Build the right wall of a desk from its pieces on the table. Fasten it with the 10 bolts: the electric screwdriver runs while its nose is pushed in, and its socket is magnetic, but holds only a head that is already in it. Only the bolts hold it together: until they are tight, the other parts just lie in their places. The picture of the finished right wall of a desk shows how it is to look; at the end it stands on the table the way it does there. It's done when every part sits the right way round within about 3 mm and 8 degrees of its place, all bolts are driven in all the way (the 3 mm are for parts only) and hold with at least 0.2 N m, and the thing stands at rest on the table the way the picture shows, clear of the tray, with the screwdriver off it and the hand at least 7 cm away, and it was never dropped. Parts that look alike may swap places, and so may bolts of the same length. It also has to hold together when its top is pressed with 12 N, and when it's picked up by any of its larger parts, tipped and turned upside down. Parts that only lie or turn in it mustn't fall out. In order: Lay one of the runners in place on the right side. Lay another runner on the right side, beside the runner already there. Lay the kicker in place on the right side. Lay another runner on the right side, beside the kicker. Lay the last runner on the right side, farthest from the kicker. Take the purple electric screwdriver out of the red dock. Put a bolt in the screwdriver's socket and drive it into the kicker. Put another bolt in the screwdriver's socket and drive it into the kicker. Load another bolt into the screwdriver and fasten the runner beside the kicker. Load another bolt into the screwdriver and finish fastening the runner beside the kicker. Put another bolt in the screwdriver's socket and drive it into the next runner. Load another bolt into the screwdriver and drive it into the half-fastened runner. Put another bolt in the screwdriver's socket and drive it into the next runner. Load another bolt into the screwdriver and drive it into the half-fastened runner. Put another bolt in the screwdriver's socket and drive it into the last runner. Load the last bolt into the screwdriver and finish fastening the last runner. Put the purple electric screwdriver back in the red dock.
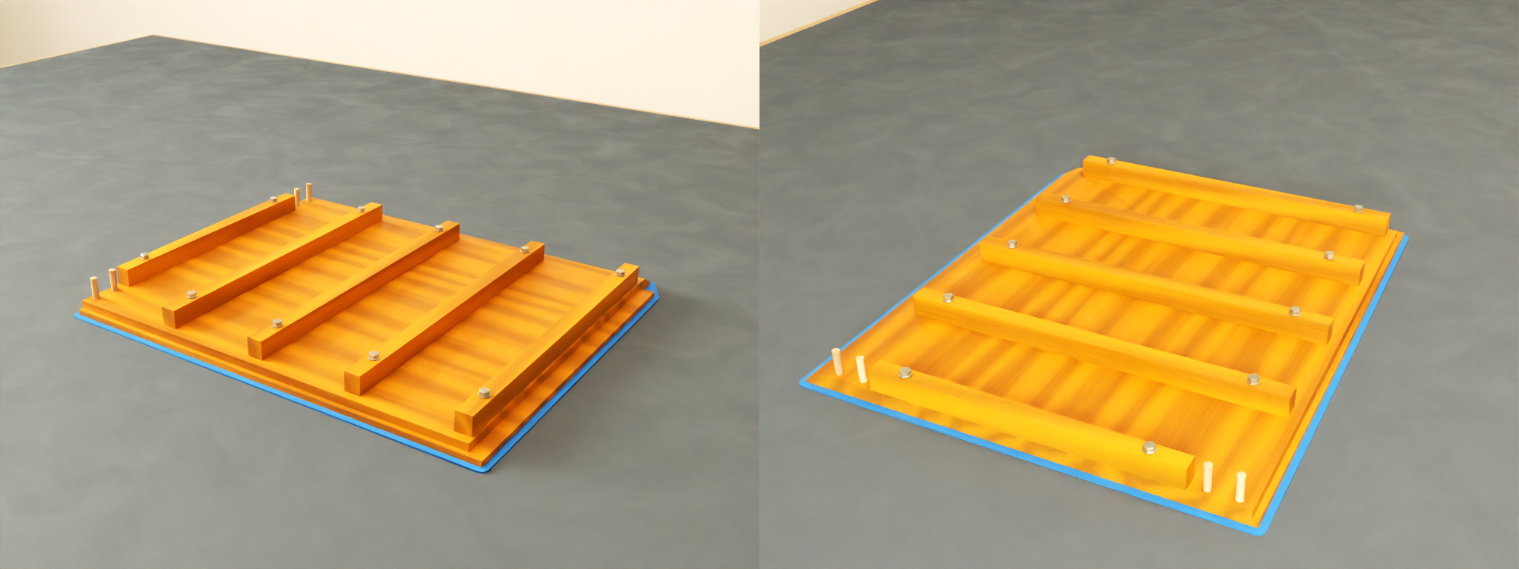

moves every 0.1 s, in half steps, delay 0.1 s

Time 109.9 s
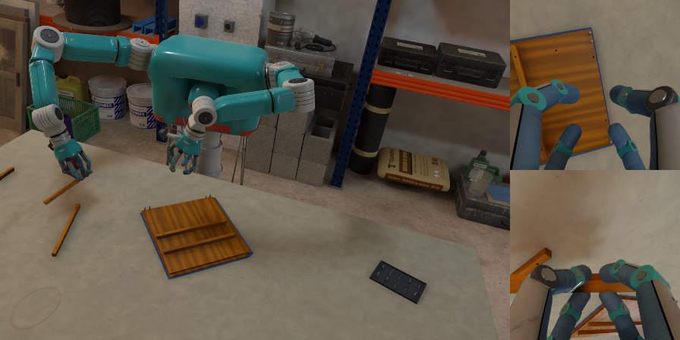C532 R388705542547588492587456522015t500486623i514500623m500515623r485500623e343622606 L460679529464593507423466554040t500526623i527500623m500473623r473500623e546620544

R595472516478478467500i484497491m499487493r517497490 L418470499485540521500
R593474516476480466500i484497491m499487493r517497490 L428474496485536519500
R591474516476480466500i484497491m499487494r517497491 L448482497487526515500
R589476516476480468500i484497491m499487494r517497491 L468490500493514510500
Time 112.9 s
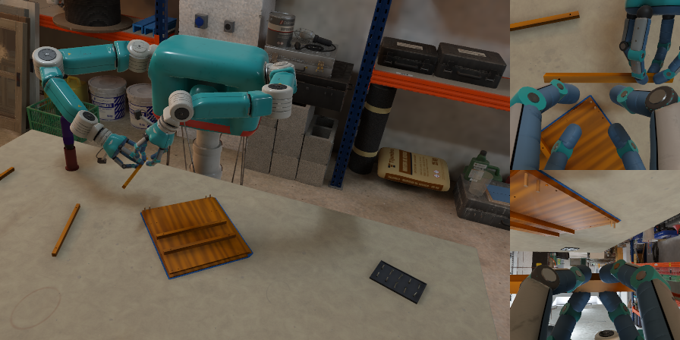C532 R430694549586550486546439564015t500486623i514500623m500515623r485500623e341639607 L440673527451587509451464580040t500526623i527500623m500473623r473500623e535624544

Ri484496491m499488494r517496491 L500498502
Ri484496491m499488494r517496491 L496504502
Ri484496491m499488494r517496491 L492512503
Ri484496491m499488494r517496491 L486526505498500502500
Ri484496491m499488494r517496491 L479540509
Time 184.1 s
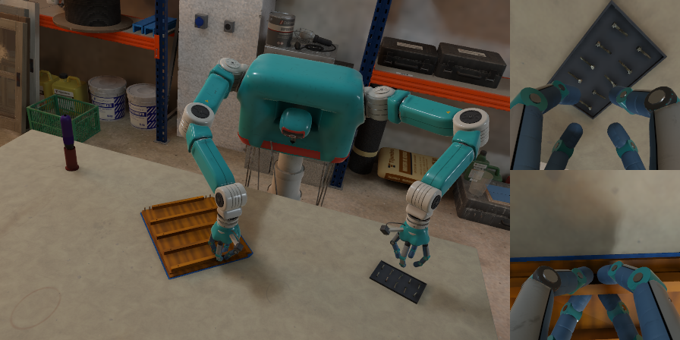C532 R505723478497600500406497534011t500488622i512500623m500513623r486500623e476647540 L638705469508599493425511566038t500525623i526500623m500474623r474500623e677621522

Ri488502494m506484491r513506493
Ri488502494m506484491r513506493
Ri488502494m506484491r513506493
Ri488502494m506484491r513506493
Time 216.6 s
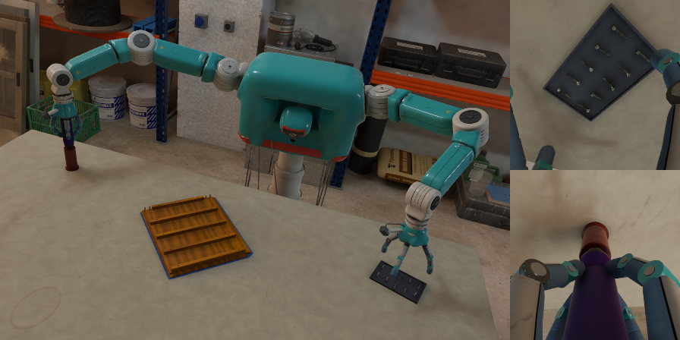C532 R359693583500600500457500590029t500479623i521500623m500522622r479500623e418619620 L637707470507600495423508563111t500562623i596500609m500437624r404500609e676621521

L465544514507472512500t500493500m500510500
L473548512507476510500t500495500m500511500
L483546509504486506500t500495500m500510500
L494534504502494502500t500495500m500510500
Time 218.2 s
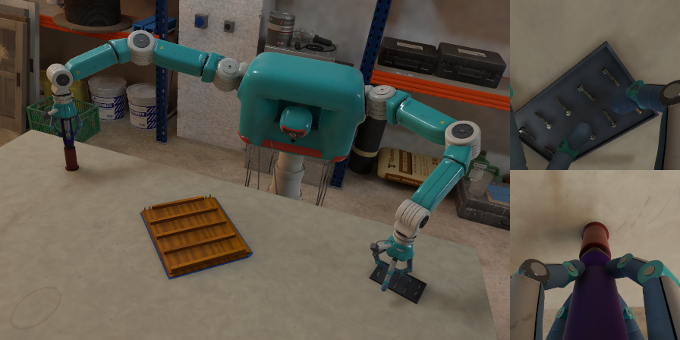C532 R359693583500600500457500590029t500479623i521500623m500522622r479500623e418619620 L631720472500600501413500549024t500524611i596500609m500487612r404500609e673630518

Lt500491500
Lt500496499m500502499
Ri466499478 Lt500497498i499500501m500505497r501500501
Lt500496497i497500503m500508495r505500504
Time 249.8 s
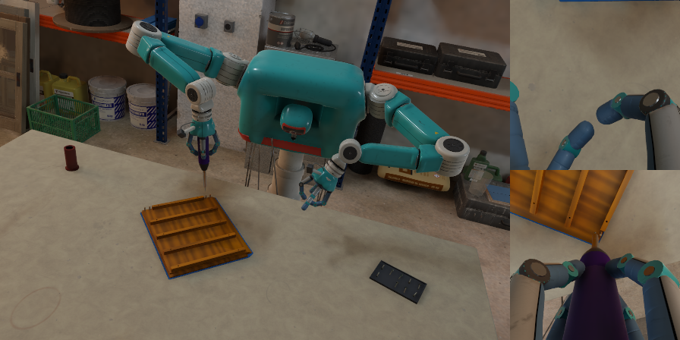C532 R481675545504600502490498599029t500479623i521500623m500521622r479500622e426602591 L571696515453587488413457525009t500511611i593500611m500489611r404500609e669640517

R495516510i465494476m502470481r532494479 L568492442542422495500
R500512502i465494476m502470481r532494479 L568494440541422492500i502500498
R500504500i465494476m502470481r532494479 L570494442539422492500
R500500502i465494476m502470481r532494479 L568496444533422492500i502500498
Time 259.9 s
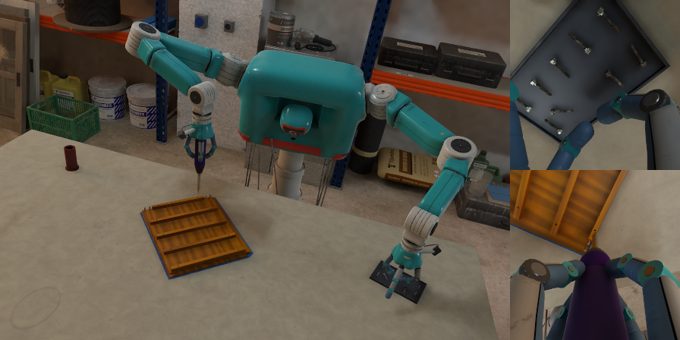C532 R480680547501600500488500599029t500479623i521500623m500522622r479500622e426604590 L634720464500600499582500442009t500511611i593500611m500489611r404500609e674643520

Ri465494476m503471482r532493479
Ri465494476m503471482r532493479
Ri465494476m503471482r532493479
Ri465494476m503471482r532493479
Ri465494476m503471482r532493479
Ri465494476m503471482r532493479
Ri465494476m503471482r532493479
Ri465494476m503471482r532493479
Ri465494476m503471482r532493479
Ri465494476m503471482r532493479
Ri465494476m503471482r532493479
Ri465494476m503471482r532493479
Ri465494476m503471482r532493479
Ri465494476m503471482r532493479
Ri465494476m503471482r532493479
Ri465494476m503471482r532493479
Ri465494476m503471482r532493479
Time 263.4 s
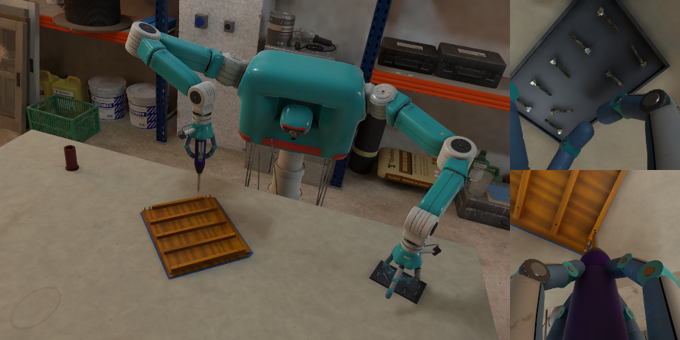C532 R480680547501600500488500599029t500479623i521500623m500522622r479500622e426604590 L634720464500600499582500442009t500511611i593500611m500489611r404500609e674643520

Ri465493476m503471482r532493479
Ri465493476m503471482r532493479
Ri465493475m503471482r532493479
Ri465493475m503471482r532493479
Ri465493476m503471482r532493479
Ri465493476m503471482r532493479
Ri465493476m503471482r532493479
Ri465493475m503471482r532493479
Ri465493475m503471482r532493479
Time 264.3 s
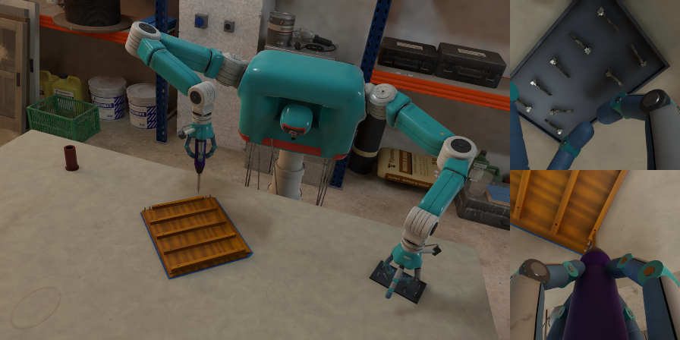C532 R480680547501600500488500599029t500479623i521500623m500522622r479500622e426604590 L634720464500600499582500442009t500511611i593500611m500489611r404500609e674643520

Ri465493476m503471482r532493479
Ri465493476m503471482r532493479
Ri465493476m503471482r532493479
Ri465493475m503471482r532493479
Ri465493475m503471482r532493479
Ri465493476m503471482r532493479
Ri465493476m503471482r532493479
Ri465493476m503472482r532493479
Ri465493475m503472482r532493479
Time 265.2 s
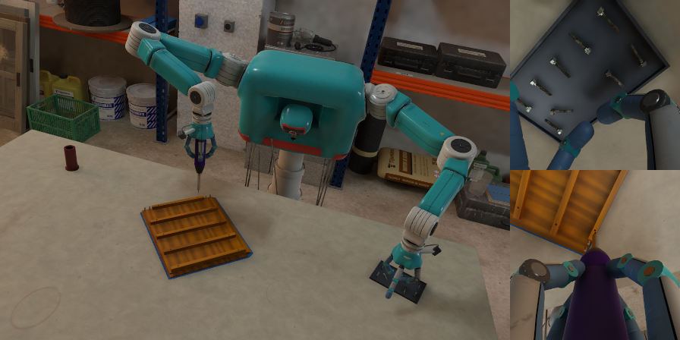C532 R480680547501600500488500599029t500479623i521500623m500522622r479500622e426604590 L634720464500600499582500442009t500511611i593500611m500489611r404500609e674643520

R500496502i465493475m503472482r532493479 L500494504500502500500
R500500500i465493476m503471482r532493479 L501490514500506500500
R500504500i465493476m503471482r532493479 L504482530500514500500
R500506502i465493476m503471482r532493479 L505474550500526500500
R500504502i465493475m503471482r532493479 L506476559500530500500
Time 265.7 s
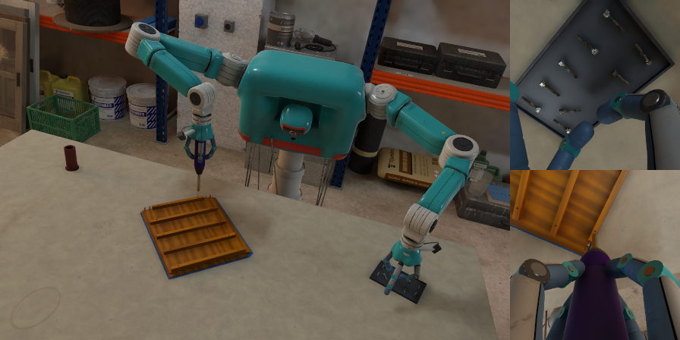C532 R479681546501600500488500599029t500479623i521500623m500522622r479500622e426605590 L635718468500600499577499436009t500511611i593500611m500489611r404500609e679641523

R502500502i465493475m503471482r532493479 L505496544500522500500
R502498502i465493476m503471482r532493479 L503514524502512500500
R500500500i465493476m503471482r532493479 L501518510
R500500502i465493476m503471482r532493479 L500514504500502500500
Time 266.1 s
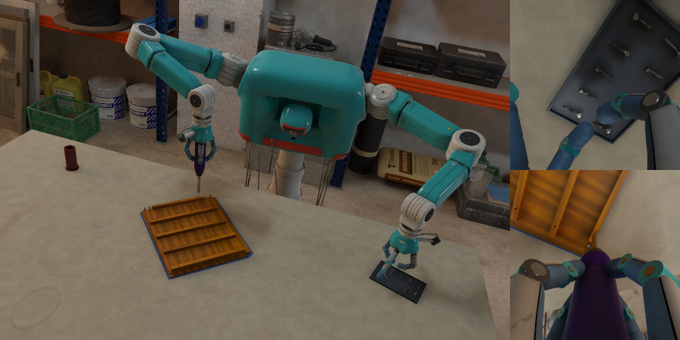C532 R480683546501600500488500599029t500479623i521500623m500522622r479500622e426605589 L635719476500600500567500426009t500511611i593500611m500489611r404500609e682640525

Ri465493475m503471482r532493479
R502496502i465493475m503472482r532493479
Ri465493476m503472482r532493479
R500496502i465493476m503471482r532493479
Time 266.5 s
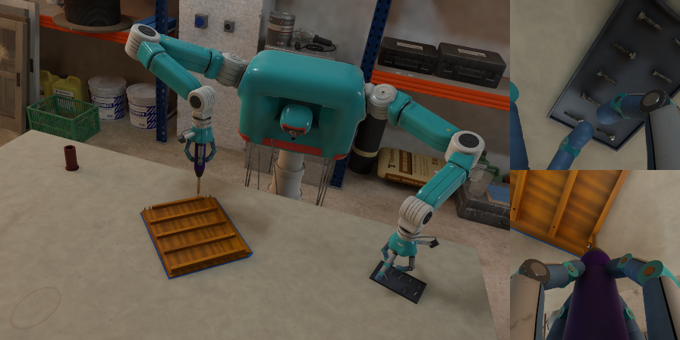C532 R480684546501600500488500599029t500479623i521500623m500522622r479500622e426605589 L635720476500600500567500425009t500511611i593500611m500489611r404500609e682641525

R500496502i465493476m503471482r532493479
Ri465493475m503472482r532493479
Ri465493475m503472482r532493479
Ri465493476m503472482r532493479
Ri465493476m503472482r532493479
Ri465493476m503472482r532493479
Ri465493475m503472482r532493479
Ri465493475m503472482r532493479
Ri465493476m503472482r532493479
Ri465493476m503472482r532493479
Ri465493476m503472482r532493479
Ri465493475m503472482r532493479
Ri465493475m503472482r532493479
Ri465493476m503472482r532493479
Ri465493476m503472482r532493479
Ri465493476m503472482r532493479
Ri465493475m503472482r532493479
Ri465493475m503472482r532493479
Ri465493476m503472482r532493479
Ri465493476m503472482r532493479
Ri465493476m503472482r532493479
Ri465493475m503472482r532493479
Ri465493475m503472482r532493479
Ri465493476m503472482r532493479
R502496502i465493476m503472482r532493479 L500500502
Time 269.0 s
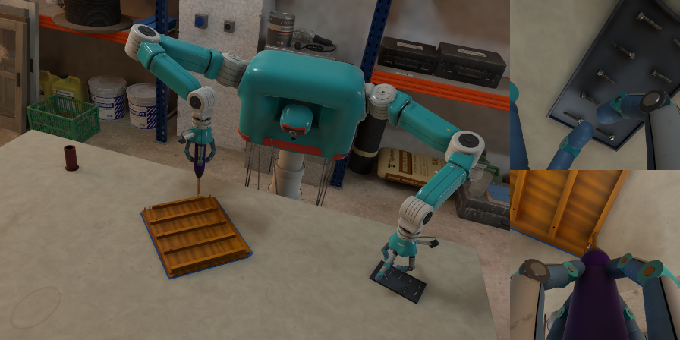C532 R479684546501600500488500599029t500479623i521500623m500522622r479500622e426605589 L635720476500600500567500426009t500511611i593500611m500489611r404500609e682641525

R502500500i465493476m503472482r532493479 L502504502
R502504500i465493475m503472482r532493479 L500512502502500502500
R500504502i465493475m503472482r532493479 L498522502502502502500
R500504502i465493476m503472482r532493479 L498526502502504502500
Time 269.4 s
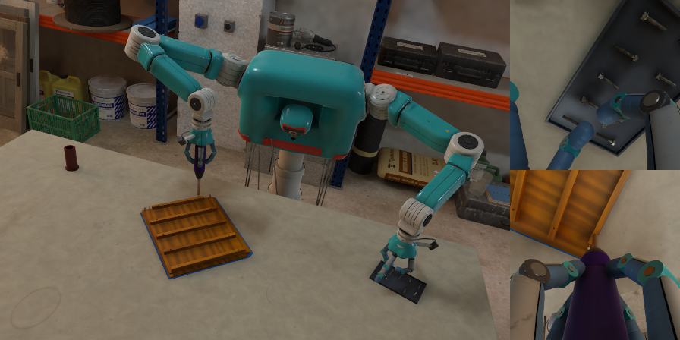C532 R480686546501600500488500599029t500479623i521500623m500522622r479500622e426606588 L635724476499600501566501425009t500511611i593500611m500489611r404500609e681643525

R500504502i465493476m503472482r532493479 L500522502502502502500
R502504502i465493475m503472482r532493479 L500514502
R500506502i465493476m503472482r532493479 L498510502
R500508502i466493477m503472482r532493479 L498506502
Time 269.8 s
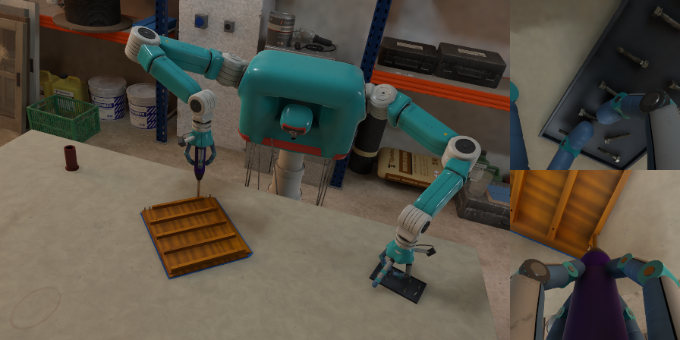C532 R480687546501600500488500599029t500479622i521500622m500522622r479500622e426607588 L635728477499600502566502425009t500511611i593500611m500489611r404500609e680645525

R500508502t501524486i466493477m503472482r532493479 L500502500
Ri466493477m503472482r532493479 L500502500
R498504502i466493477m503472483r531493479
Ri466493477m503472483r531493479
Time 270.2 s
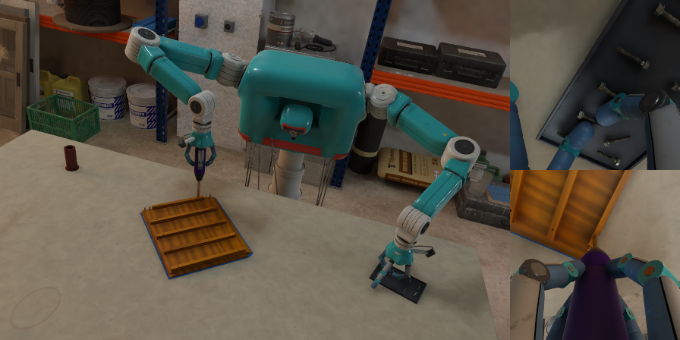C532 R480687546501600500487500599029t500479622i521500622m500522622r479500622e426607587 L635728476499600501566502425008t500510610i593500611m500489611r404500609e680646525

Ri466493477m503472483r531493480
R500504504i466493477m503472483r531493480 Lm500499501
Ri466493477m503472483r531493480
Ri466493477m503472483r531493480 Lt500502502
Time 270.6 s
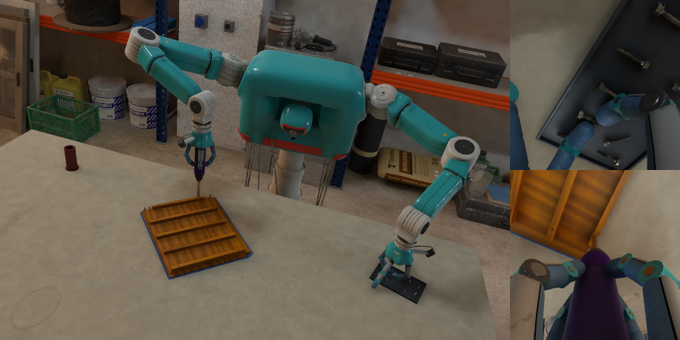C532 R480688546501600500487500599029t500479622i521500622m500522622r479500622e426607588 L635728476498600501566502425008t500510610i593500611m500489611r404500609e680646525

Ri466493477m503472483r531493480
Ri466493477m503472483r531493480
R500504502i466493477m503472483r531493480 Lm500498501
Ri466493477m503472483r531493480
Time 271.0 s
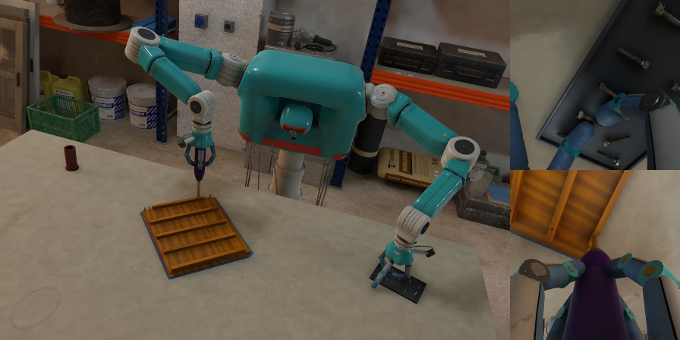C532 R480688546501600500487500599029t500479622i521500622m500522622r479500622e426607588 L635728476498600501566502425008t500511610i593500611m500489611r404500609e680646525

Ri466493477m503472483r531493480
R500504502i466493477m503472483r531493480
Ri466493477m503472483r531493480 Lt500503502
Ri466493477m503472483r531493480 Lt500503503m500499502
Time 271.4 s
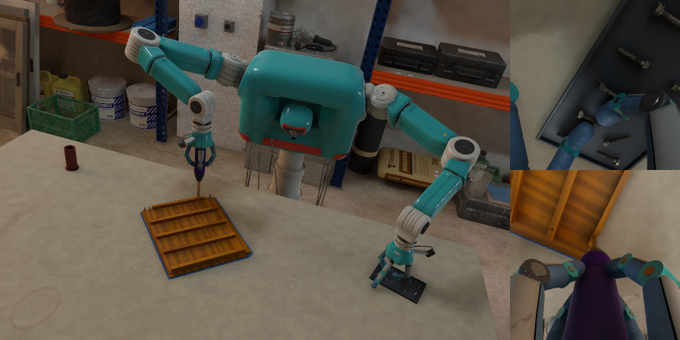C532 R480688546501600500487500599029t500479622i521500622m500522622r479500622e426607587 L635728476498600501566502425008t500511610i593500611m500489611r404500609e680646525

R500504502i466493477m503472483r531493480
Ri466493477m503472483r531493480
Ri466493477m503472483r531493480
Ri466493477m503472483r531493480 Lm500498501
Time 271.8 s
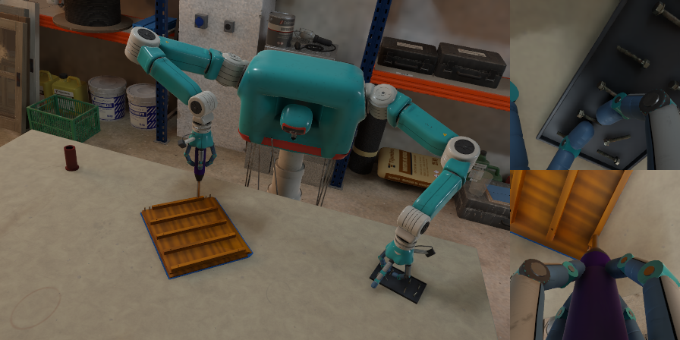C532 R480688546500600500487500599029t500479622i521500622m500522622r479500622e426607587 L635728476498600501566502425008t500511611i593500611m500489611r404500609e680646525

Ri466493477m503472483r531493480
R500504502i466493477m503472483r531493480
Rt501524486i466493477m503472483r531493480
R500504500t501524486i466493477m503472483r531493480
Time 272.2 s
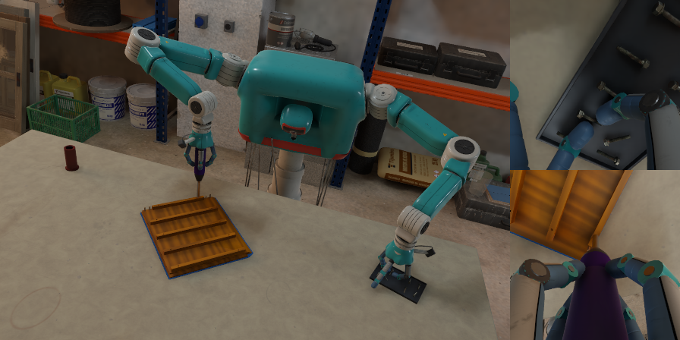C532 R480688546500600500487500599029t500479622i521500622m500522622r479500622e426607587 L635728476499600501566502425008t500511611i593500611m500489611r404500609e680646525

Rt501524486i466493477m503472483r531493480 Lt500503503
Rt501524486i466493477m503472483r531493480
Ri466493477m503472483r531493480
Rt501524486i466493477m503472483r531493480
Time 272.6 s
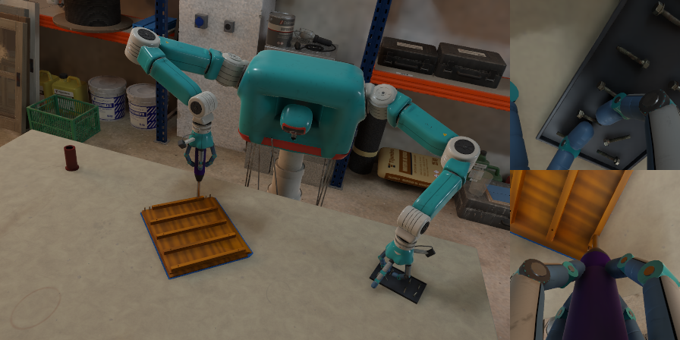C532 R480688546500600500487500599029t500479622i521500622m500522622r479500622e426608587 L635728476499600501566502425009t500511611i593500611m500489611r404500609e680646525

Rt501524486i466493477m503472483r531493480 Lt500504503
R500504502t501524486i466493477m503472483r531493480 Lt500496501m500505500
Rt501524486i466493477m503472483r531493480
Rt501524486i466493477m503472483r531493480 Lt500495500m500505500
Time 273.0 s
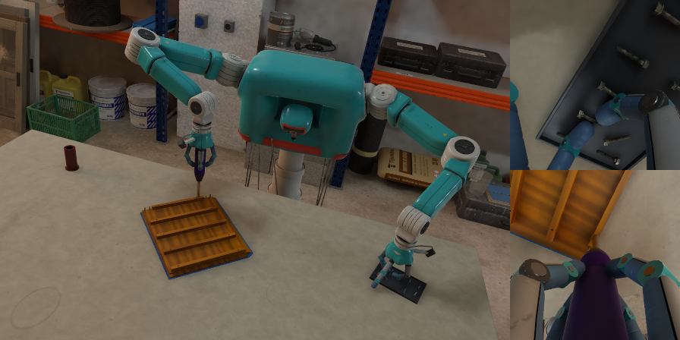C532 R480688546500600500488500599029t500479622i521500622m500522622r479500622e426608587 L635728476499600501566502425002t500508611i594500611m500492611r404500609e680646525

R498504504t501524486i466493477m503472483r531493480 Lt500495500m500505500
Rt501524486i466493477m503472483r531493480 Lt500499500m500502499
Rt501524486i466493476m503472483r531493479 Lt500498498i501500499m500504497r503500502
R500504502t501524486i466493476m503472483r531493479 Li499500501m500505496r505500504
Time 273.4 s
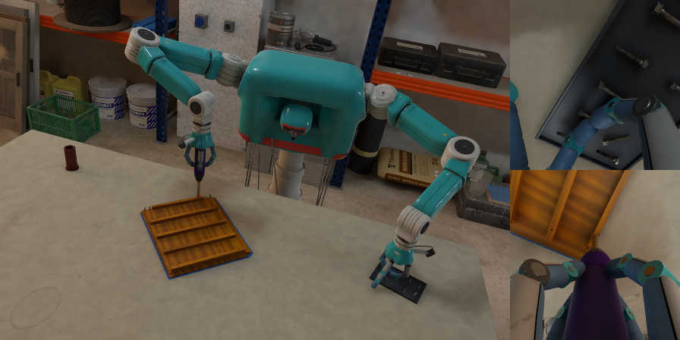C532 R480688546501600500487500599029t500479622i521500622m500522622r479500622e426608587 L635728476499600501566502425000t500505611i593500611m500494611r405500609e680646525

Rt501524486i466493477m503472483r531493480 Li498500502r505500504
R500504502t501524486i467493478m503472483r531493480 Li498500502r505500504
Rt501524486i467493478m503472483r531493480 Li498500502m500504498r505500504
R500504502t501524486i466493477m503472483r531493479 Lr506500504
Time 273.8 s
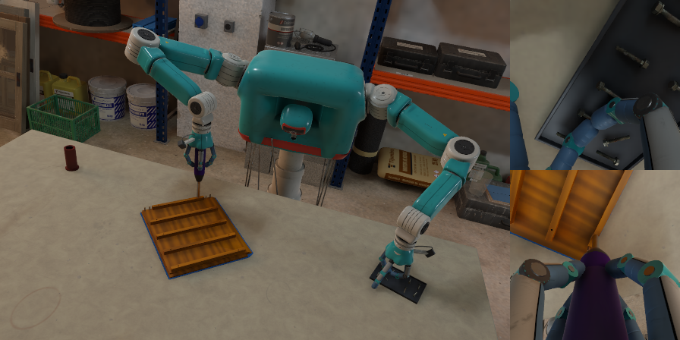C532 R480688546501600500487500599029t500479622i521500622m500522622r479500622e426608587 L635728476498600501566502425000t500506610i591500613m500494610r410500614e680646525

Rt501524486i466493477m503472483r531493480 Li498500501
Rt501524486i467493478m503472483r531493480
R500504502t501524486i467493478m503472483r531493480 Lr505500503
Rt501524486i466493477m503472483r531493479
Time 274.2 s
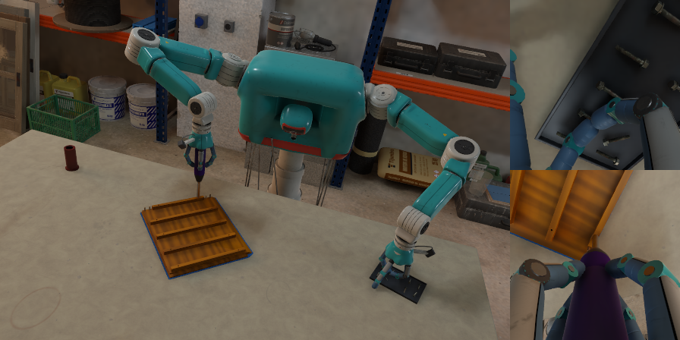C532 R480688546501600500487500599029t500479622i521500622m500522622r479500622e426608587 L635728476498600501566502425000t500506610i589500615m500494610r412500615e680646525

Rt501524486i466493477m503472483r531493479
Rt501524486i467493478m503472483r531493480
R500504502t501524486i467493478m503472483r531493480
Rt501524486i466493477m503472483r531493479
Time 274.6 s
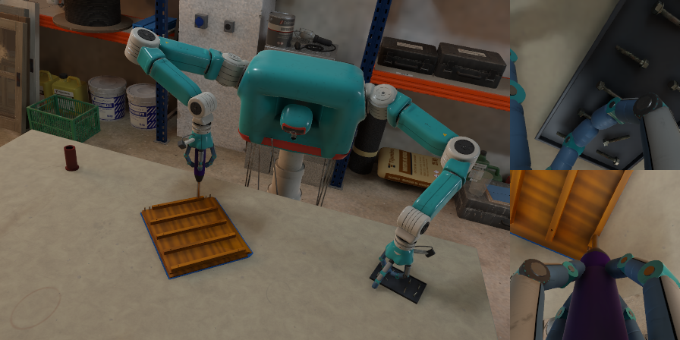C532 R480689546501600500487500599029t500479622i521500622m500522622r479500622e426608587 L635728476498600501566502425000t500506610i589500615m500494610r412500615e680646525

Rt501524486i466493477m503472483r531493480
Rt501524486i466493478m503472483r531493480
R500504502t501524486i467493478m503472483r531493480
Rt501524486i467493478m503472483r531493480 Lt500497498
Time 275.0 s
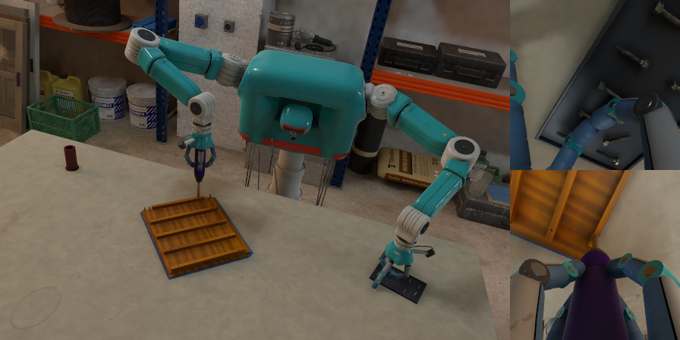C532 R480689546501600500487500599029t500479622i521500622m500522622r479500622e426608587 L635728476498600501566502425000t500506610i589500615m500494610r412500615e680646525

Rt501524486i466493477m503472483r531493480 Lm500504497
R500504500t501524486i466493477m503472483r531493480 Lt500496497i499500501m500505496r505500503
Rt501524486i466493478m503472484r531493480 Li498500502m500506496r506500504
Rt501525486i467493478m503472484r531493480 Li497500502
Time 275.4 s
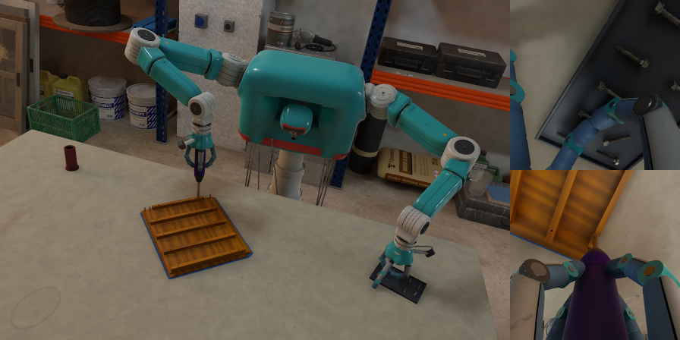C532 R480689546501600500487500599029t500479622i521500622m500522622r479500622e426608587 L635728476498600501566502425000t500506610i589500615m500494610r412500615e680646525

Ri467493478m503472484r531493480
Rt501524486i466493477m503472483r531493480 Li496500503
R500504502i466493477m503472483r531493479 Li495500504
Rt501524486i466493477m503472483r531493479
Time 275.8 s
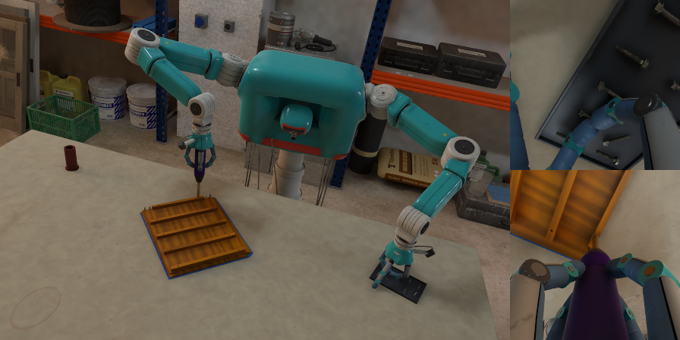C532 R480689546500600500487500599029t500480622i521500622m500522622r479500622e426608587 L635728476498600501566502425000t500506610i589500615m500494610r412500615e680646525

Rt501524486i467493478m503472483r531493480 Li496500503
Rt501523487i467493478m503472483r531493480
Ri467493478m503472483r531493480
Rt501524486i466493477m504472483r531493479 Li496500503
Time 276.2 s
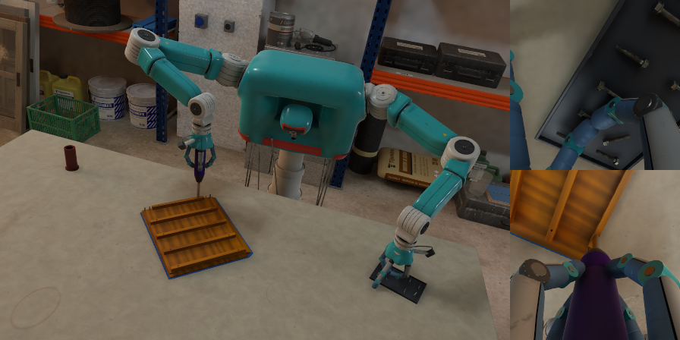C532 R480689546500600500487500599029t500479623i521500622m500522622r479500622e426608587 L635728476498600501566502425000t500506610i589500615m500494610r412500615e680646525

Rt501524486i466493478m504472483r531493480
Rt501524486i467493477m504472483r531493479 Lt500495497
Ri467493477m504472483r531493479
Ri467493478m504472483r531493480
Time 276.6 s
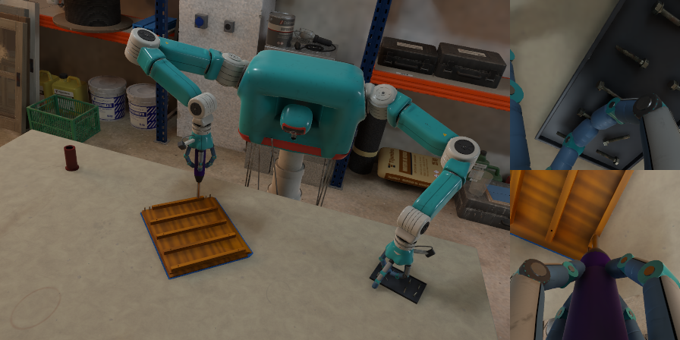C532 R480689546500600500487500599029t500480622i521500622m500522622r479500622e426608587 L635728476498600501566502425000t500505610i589500615m500494610r412500615e680646525

Ri467493478m504472483r531493480
Ri467493478m504472483r531493480
Ri466493478m504472484r531493480 L502500502
R500496502i466493478m504472484r531493480 L502494502
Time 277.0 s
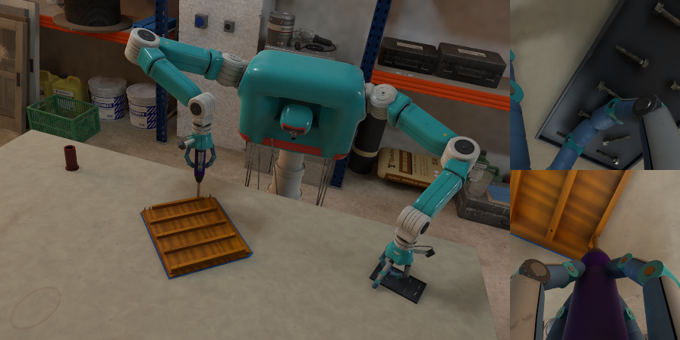C532 R480689546500600500487500599029t500480622i521500622m500522622r479500622e426608587 L635728476498600501566502425000t500505611i588500615m500494611r412500615e680646525

R500488502i466493478m504472483r531493480 L502486502
R500474502i466493478m504472483r531493480 L498472502500504502500r506500503
R500456502t501524486i465493476m504472483r531493480 L490456499500508502500r506500503
R502438502t501524486i465493475m504472483r531493480e503470518 L472446496498522504500r506500503
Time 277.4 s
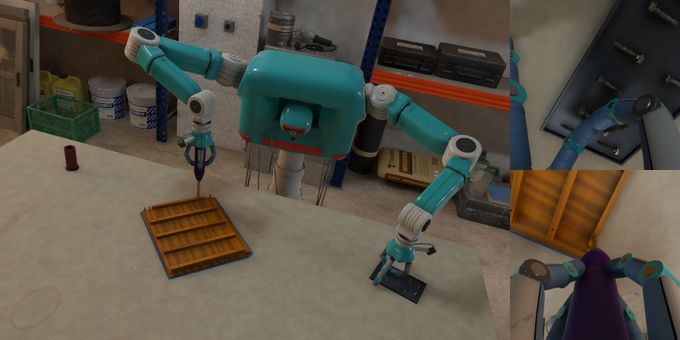C532 R480684546501600500488500599029t500479623i521500623m500522622r479500622e426606589 L634723476498600501563503423000t500505610i585500617m500494611r419500619e681643525

R502436502t501524486i465493476m504472483r531493480 L452444497498540508500
R500446502t501524486i465493476m504472483r531493480 L432442494495552510500r504500502
R500460502t501524486i465493476m504472483r531493480 L424442493493558512500
R500474502t501524486i465493476m504472483r531493480 L426448495491558511500e475482480
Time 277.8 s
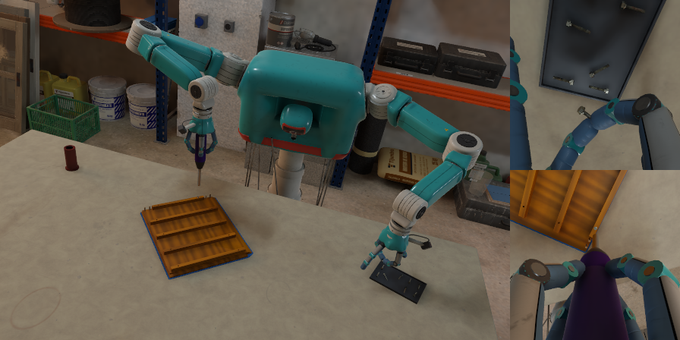C532 R480674546501600500488500599029t500479623i521500623m500522622r479500622e426601592 L620711475491600500532503405000t500505610i585500618m500494611r424500621e677640521

Rt501524486i465493476m504472483r531493480 L432458500489556509500
Rt501524486i465493476m504472483r531493480 L431464508485560509500
Rt501524486i465493476m504472483r531493480 L429464516483568511500
Rt501524486i465493476m504472483r531493480 L424466525481574513500
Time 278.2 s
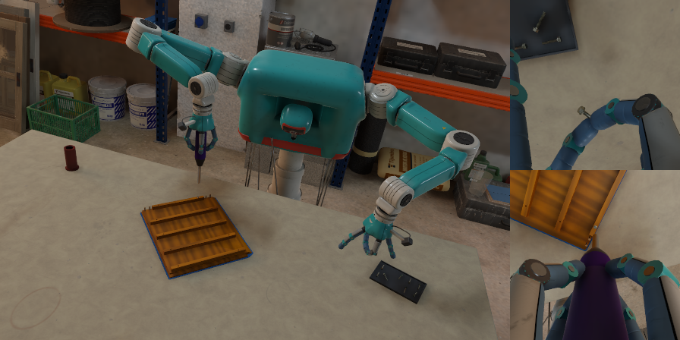C532 R480673546501600500488500599029t500479623i521500623m500522622r479500622e426601592 L605703475483598496486494401000t500505610i585500618m500494611r424500622e672637518

Rt501524486i465493476m504472483r531493480 L422468535477580513500
Rt501524486i465493476m504472483r531493480 L419472541475584512500
Rt501524486i465493476m504472483r531493480 L417474543475586512500
Rt501524486i465493476m504472483r531493480 L419478545471586510500
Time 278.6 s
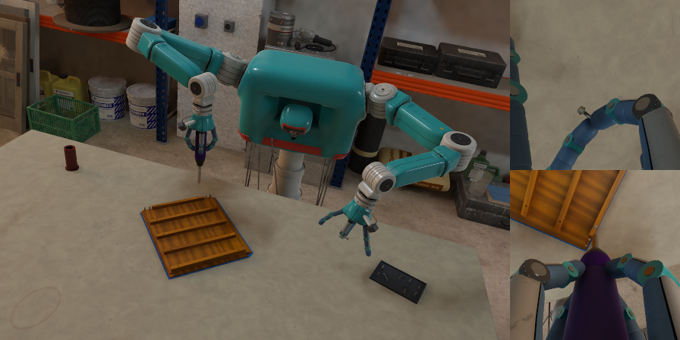C532 R480673546501600500488500599029t500479623i521500623m500522622r479500622e426601592 L587698483470595494433475431000t500505610i585500618m500494611r424500622e668638516

Rt501524486i465493476m504472483r531493480 L425482549469584510500
Rt501524486i465493476m504472483r531493480 L427488554465582510500
Rt501524486i465493476m504472483r531493480 L428490556461578510500e471504486
Rt501524486i465493476m504472483r531493480 L426494560457578509500
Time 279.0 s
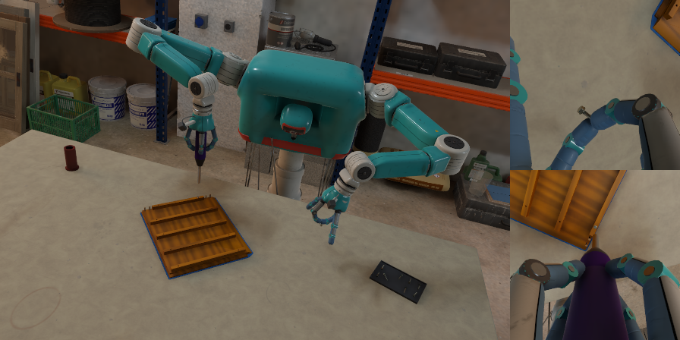C532 R480673546501600500488500599029t500479623i521500623m500522622r479500622e426601593 L570696494459591491409459491000t500505610i585500618m500494611r424500622e662640513

Rt501524486i465493476m504472483r531493480 L428496560457578507500
Rt501524486i465493476m504472483r531493480 L434500560457574507500
Rt501524486i465493476m504472483r531493480 L440506560459568508500
Rt501524486i465493476m504472483r531493480 L446512565462564506500
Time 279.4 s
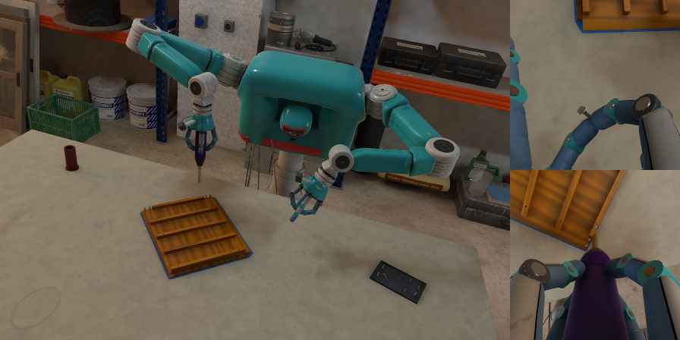C532 R480673546501600500488500599029t500479623i521500623m500522622r479500622e426602593 L555696507449585489424461552000t500505610i585500618m500494611r424500622e654643510

Rt501524486i465493476m504472483r531493480 L454514563464558506500
Rt501524486i465493476m504472483r531493480 L464518568466552506500e468516496
Rt501524486i465493476m504472483r531493480 L473524576466548504500
Rt501524486i465493476m504472483r531493480 L475530579464546504500
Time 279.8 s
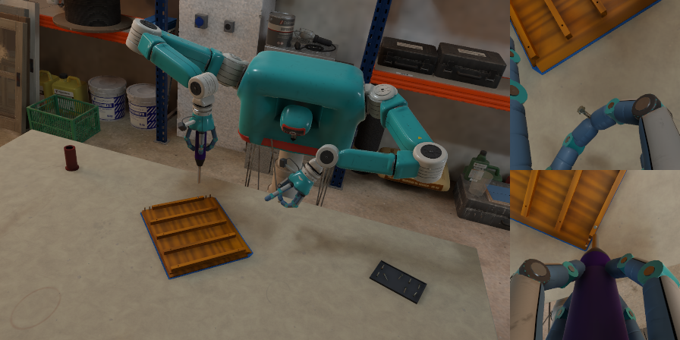C532 R480673546501600500488500599029t500479623i521500623m500522622r479500622e426601593 L546701521441580489454479586000t500505610i585500618m500494611r424500622e646647509

Rt501524486i465493476m504472483r531493480 L475536575464544504500
Rt501524486i465493476m504472483r531493480 L480526559470536504500
Rt501524486i465493476m504472483r531493480 L490514539480524503500
Rt501524486i465493476m504472483r531493480 L497506522490512501500
